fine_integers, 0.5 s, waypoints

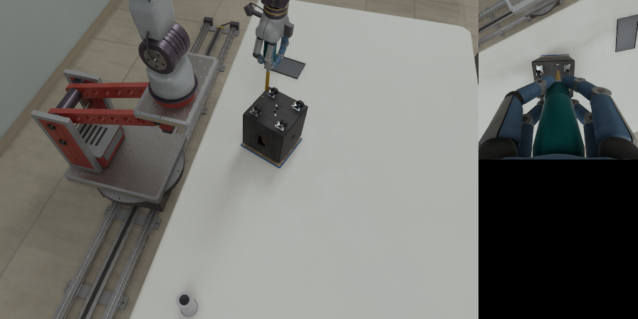R 644 -39 337, -2 1 -100, 35 93 0, 9, tips 20 -12 145, 18 13 146, -18 6 143, -18 -6 143. Base. Camera 764 -795 1001, -14 52 -84, 96 27 0
64430,-3908,33689,-5636,-30730,-115,941,2013,-1212,14549,1842,1329,14574,-1842,572,14347,-1842,-631,14338,0,0,0

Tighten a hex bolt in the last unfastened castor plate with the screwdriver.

67658,-4218,33816,-5632,-30735,-121,55,1813,-157,14045,1842,-422,13722,-1842,-581,13740,-1842,474,13739,-2,-33,-1
